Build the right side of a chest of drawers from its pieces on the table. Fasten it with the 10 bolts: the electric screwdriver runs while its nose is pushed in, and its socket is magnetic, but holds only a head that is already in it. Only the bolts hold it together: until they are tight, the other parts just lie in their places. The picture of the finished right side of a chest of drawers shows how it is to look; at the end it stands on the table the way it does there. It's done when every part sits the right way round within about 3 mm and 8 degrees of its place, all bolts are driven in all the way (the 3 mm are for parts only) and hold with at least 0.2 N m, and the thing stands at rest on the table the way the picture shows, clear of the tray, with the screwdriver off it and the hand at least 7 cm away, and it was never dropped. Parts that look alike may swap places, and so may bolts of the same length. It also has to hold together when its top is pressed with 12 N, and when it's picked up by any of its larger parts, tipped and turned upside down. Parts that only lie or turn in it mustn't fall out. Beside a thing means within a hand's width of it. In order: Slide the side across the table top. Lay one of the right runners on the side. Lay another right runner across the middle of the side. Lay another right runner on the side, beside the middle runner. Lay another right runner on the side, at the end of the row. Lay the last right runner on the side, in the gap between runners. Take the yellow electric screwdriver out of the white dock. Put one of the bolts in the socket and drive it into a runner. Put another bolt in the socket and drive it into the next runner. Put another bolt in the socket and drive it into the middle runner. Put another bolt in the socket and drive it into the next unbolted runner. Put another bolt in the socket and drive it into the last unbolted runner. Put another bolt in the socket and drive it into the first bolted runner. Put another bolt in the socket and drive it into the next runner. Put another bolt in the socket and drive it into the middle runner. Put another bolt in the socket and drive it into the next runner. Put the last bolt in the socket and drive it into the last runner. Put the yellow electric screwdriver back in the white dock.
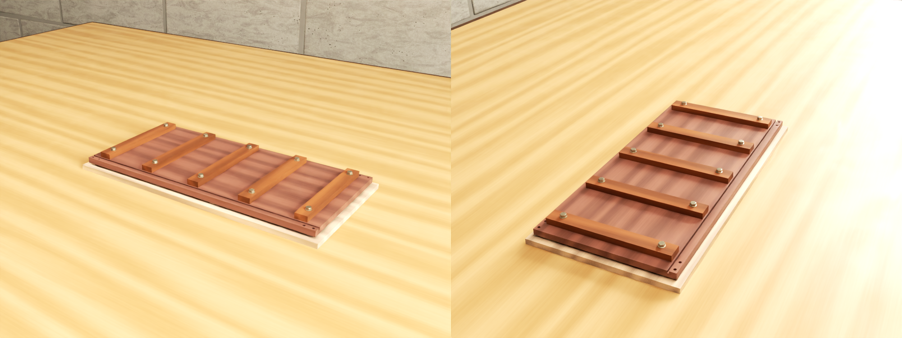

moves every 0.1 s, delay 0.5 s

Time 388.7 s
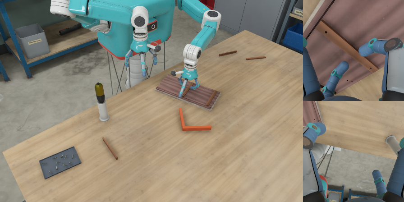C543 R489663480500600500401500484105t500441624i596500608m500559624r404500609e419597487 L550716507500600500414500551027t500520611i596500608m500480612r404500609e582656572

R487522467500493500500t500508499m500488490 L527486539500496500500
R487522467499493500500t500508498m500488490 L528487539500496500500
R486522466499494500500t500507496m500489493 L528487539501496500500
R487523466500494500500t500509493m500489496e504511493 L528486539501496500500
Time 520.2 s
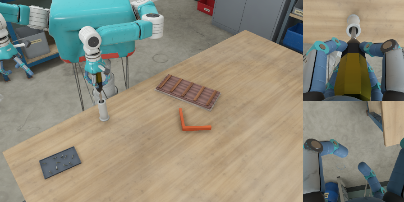C543 R358658463500600500462500408026t500480611i596500609m500520612r404500609e302607509 L445670459499600500495500400027t500521620i521500621m500481620r482500620e503626502

hold
hold
hold
hold
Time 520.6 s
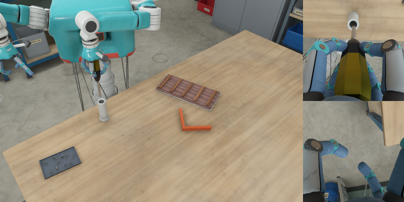C543 R358658463500600500462500408026t500480611i596500609m500520612r404500609e302607509 L445657459500600500495500400027t500521620i521500621m500481620r482500620e500619504

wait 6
Li462499471
Li462499471
Li462499471
Li462499471
Li462499471m501535473
Li462499471m501535473
Li462499471m501535473r536499472
Lt500477486i462499471m501535473r536499472
Li462499471m501535473r536499472
Li462499471m501535473r535499472
Li462499471m501535473r535499472
Li462499471m501535473r535499472
Li462499471m501535473r536499472
Li462499471m501535473r536499472
Li462499471m501535473r536499472
Li462499471m501535473r535499472
Li462499471m501535473r536499472
Li462499471m501535473r536499472
Li462499471m501535473r536499472
Li462499471m501535473r536499472
Li462499471m501535473r536499472
Li462499471m501535473r536499472
Li462499471m501535473r536499472
Li462499471m501535473r536499472
Li462499471m501535473r536499472
Li462499471m501535473r536499472
Li462499471m501535473r536499472
